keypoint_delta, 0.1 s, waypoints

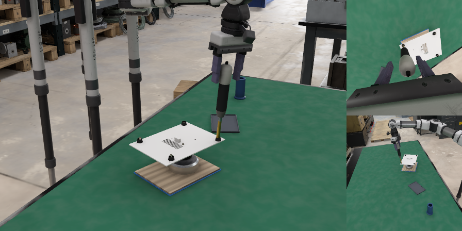R 138 382 1123, -11 99 1, -84 -9 -54, 62. Base. Camera 670, 0 40 92, 100 1 0

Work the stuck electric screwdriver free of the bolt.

R495504485501497510509504515 B500500499
